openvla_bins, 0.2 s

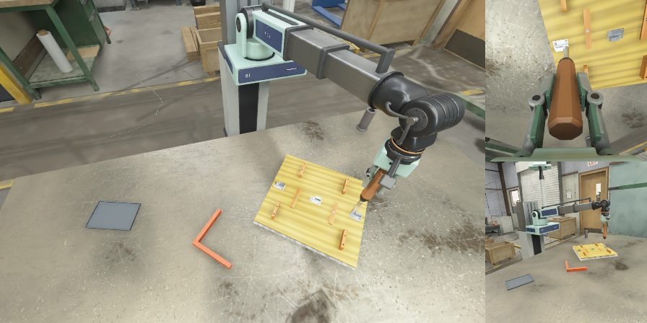R 347 61 575, 2 64 77, -82 -43 39, 27. Base. Camera 670, -1 -64 -77

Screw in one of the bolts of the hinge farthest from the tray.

129 127 129 128 128 128 25 128 128 128
